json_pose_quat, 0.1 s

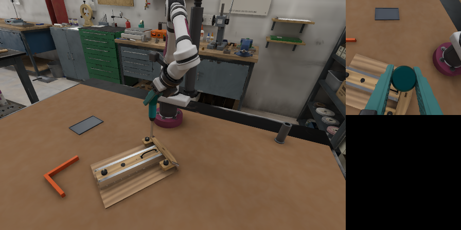R 286 52 285, -23 -59 -77, -94 35 2, 34. Camera 785 336 599, -78 -30 -55, -39 92 4
{"arm": {"position": [0.286, 0.052, 0.285], "rotation": [0.280, 0.541, -0.771, 0.185], "gripper": 0.034}}

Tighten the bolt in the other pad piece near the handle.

{"arm": {"position": [0.314, 0.082, 0.283], "rotation": [0.236, 0.519, -0.810, 0.137], "gripper": 0.025}}
